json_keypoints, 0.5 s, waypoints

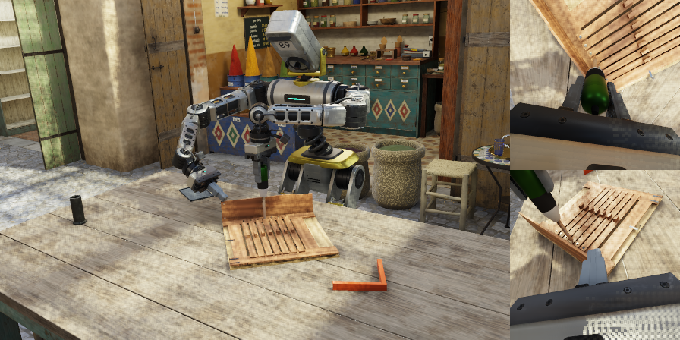R 566 -11 101, 1 85 -52, 100 -1 0, 0. L 495 101 166, 1 0 -100, 100 0 1, 35. Base. Camera 1706 1019 677, -75 -59 -30, -60 80 -6
{"right": {"points": [564.5, -113.7, 163.9, 555.9, -11.4, 101.0, 575.9, -11.6, 101.1]}, "left": {"points": [492.7, 101.6, 286.3, 522.2, 101.1, 166.7, 466.9, 101.2, 165.9]}, "base": [0.0, 0.0, 0.000]}

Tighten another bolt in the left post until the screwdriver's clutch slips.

{"right": {"points": [564.4, -113.9, 160.1, 555.3, -12.3, 96.2, 575.3, -12.4, 96.2]}, "left": {"points": [493.5, 101.1, 279.6, 517.2, 101.0, 159.7, 471.6, 101.1, 159.4]}}
